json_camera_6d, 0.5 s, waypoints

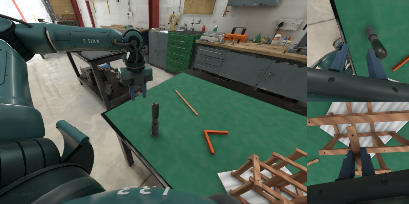R 522 213 280, 0 78 63, -85 -33 41, 13. L -62 -26 472, 0 77 64, 94 -21 26, 37. Base. Head 30 39. Camera 552, 0 -77 -63
{"right": {"position": [0.522, 0.213, 0.280], "rotation": [-0.526, 0.530, -0.665, -0.851, -0.331, 0.409], "gripper": 0.013}, "left": {"position": [-0.062, -0.026, 0.472], "rotation": [-0.335, -0.598, 0.728, 0.942, -0.214, 0.258], "gripper": 0.037}, "base": [0.000, 0.000, 0.000], "head": [0.530, 0.686]}

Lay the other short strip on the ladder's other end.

{"right": {"position": [0.522, 0.213, 0.279], "rotation": [-0.526, 0.531, -0.664, -0.850, -0.332, 0.408], "gripper": 0.000}, "left": {"position": [-0.061, -0.026, 0.471], "rotation": [-0.335, -0.600, 0.727, 0.942, -0.213, 0.258], "gripper": 0.037}, "base": [-0.031, -0.066, 0.000], "head": [0.530, 0.685]}
